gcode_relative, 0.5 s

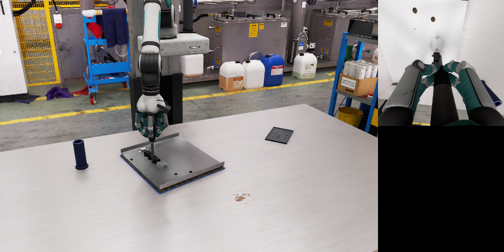R 641 -239 138, 3 -3 -100, -61 -79 1, 21, tips 0 -19 146, 20 -5 146, 11 16 146, -10 15 145, -17 -5 146. Base. Camera 1704 -528 650, -85 35 -40, 38 93 0

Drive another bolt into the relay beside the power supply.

G91 G1 X-1.2 Y0.3 Z-5.6 A0.0 B0.0 C0.0 S6.7
M100 (thumb) 0.5 -12.5 11.5
M100 (index) 15.0 -6.0 21.5
M100 (middle) 9.2 12.4 20.4
M100 (ring) -8.5 12.1 19.0
M100 (little) -15.6 -4.5 19.0
